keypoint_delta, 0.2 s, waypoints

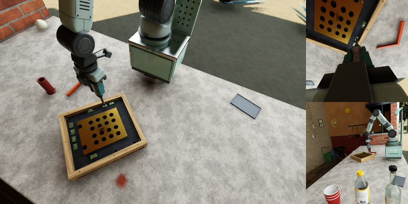R -199 467 353, 0 100 0, -89 0 47, 29. Camera 644, 5 84 54, 100 -6 0

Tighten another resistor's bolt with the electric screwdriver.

R500503500474500514526500486
